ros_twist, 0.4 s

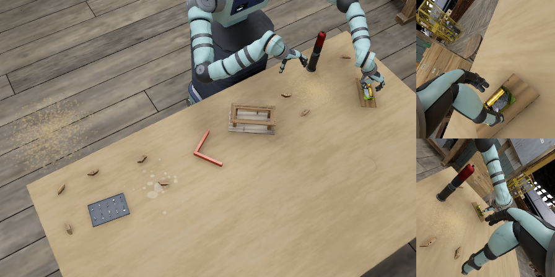R 502 -45 243, 15 8 -99, 27 96 12, 81, tips 13 -10 103, 20 89 104, 5 90 105. L 674 308 62, -8 -3 -100, -54 -84 7, 55, tips 13 -5 105, 20 -73 105, 5 -73 105. Base. Camera 1257 -914 1492, -44 27 -86, 52 85 0

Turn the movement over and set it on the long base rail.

right_twist: {linear: {x: 0.000, y: 0.000, z: 0.000}, angular: {x: 0.00, y: 0.00, z: 0.00}}
right_gripper: {position: 0.081}
right_thumb: {thumb_x: 0.000, thumb_y: 0.000, thumb_z: 0.000}
right_index: {index_x: 0.000, index_y: 0.000, index_z: 0.000}
right_middle: {middle_x: 0.000, middle_y: 0.000, middle_z: 0.000}
left_twist: {linear: {x: 0.006, y: 0.010, z: -0.075}, angular: {x: -0.01, y: -0.01, z: 0.00}}
left_gripper: {position: 0.022}
left_thumb: {thumb_x: 0.004, thumb_y: -0.062, thumb_z: -0.010}
left_index: {index_x: -0.002, index_y: 0.034, index_z: -0.002}
left_middle: {middle_x: 0.000, middle_y: 0.032, middle_z: -0.008}
cmd_vel: {linear: {x: 0.000, y: 0.000}, angular: {z: 0.000}}
